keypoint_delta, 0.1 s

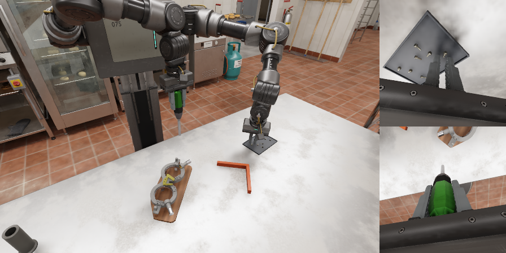R -51 378 654, 0 100 -1, -85 -1 -53, 33. L 288 618 723, 6 98 20, -95 -1 32, 11. Base. Camera 642, -1 59 81, 100 2 0

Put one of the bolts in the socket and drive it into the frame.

R500499500473500484526500517 L499506499501501500501500500 B500500500
